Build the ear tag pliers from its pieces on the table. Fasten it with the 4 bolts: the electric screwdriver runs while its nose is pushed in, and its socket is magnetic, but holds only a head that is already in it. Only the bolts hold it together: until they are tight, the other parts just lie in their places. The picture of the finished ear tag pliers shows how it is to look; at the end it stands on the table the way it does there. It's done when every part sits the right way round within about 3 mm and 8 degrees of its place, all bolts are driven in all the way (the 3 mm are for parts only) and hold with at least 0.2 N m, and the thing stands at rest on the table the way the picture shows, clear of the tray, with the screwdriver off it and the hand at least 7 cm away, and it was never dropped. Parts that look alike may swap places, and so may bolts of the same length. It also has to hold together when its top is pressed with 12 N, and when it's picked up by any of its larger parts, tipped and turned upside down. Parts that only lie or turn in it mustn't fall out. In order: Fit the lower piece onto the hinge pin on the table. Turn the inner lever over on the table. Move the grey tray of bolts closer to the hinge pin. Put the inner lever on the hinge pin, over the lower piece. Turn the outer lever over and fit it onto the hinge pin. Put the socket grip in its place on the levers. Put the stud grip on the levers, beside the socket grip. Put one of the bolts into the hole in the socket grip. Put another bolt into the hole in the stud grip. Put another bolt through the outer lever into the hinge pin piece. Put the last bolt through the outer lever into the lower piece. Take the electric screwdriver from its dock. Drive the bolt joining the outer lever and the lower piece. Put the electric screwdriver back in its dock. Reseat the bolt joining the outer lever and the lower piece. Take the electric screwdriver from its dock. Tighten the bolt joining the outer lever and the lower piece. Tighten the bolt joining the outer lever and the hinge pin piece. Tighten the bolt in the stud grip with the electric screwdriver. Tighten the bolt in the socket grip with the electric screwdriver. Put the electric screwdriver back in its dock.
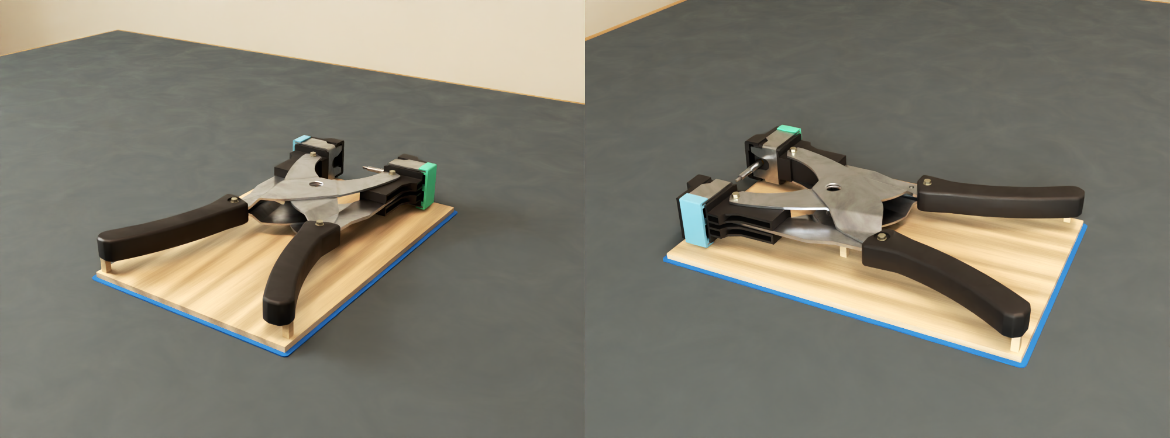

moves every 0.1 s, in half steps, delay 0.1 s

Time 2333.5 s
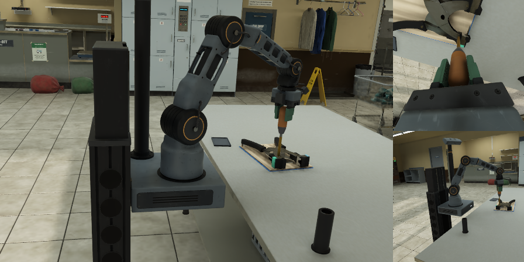C517 R591593607500600500569500428034e526512561

hold
hold
hold
hold
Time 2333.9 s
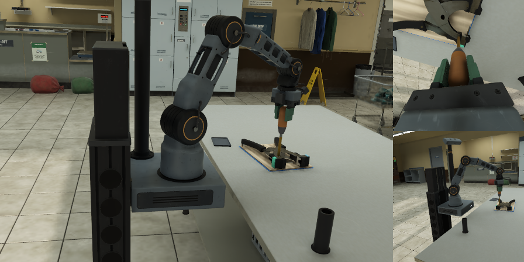C517 R591593607500600500569500428034e526512561

hold
hold
hold
hold
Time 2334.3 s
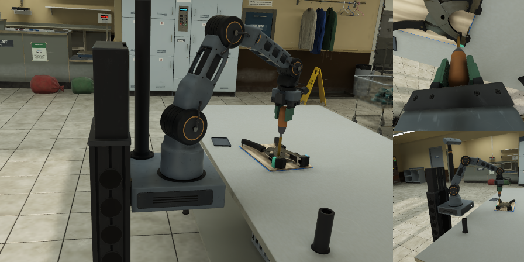C517 R591593607500600500569500428034e526512561

hold
hold
hold
hold
